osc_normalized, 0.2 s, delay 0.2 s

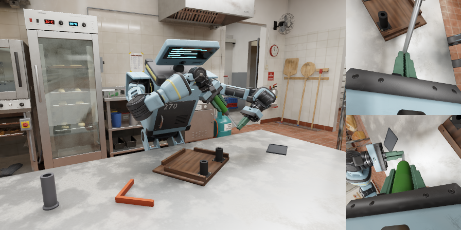R 485 46 257, 11 63 -77, -5 -77 -64, 33. L 502 153 142, -14 -71 -69, -98 18 2, 3. Base. Camera 1323 -665 421, -87 45 -19, 46 89 -1

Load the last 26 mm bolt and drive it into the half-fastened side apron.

[-0.001, -0.007, 0.012, 0.000, 0.000, 0.000, 0.57, 0.003, 0.011, -0.011, 0.011, 0.002, 0.001, 0.90, 0.000, 0.000, 0.000]
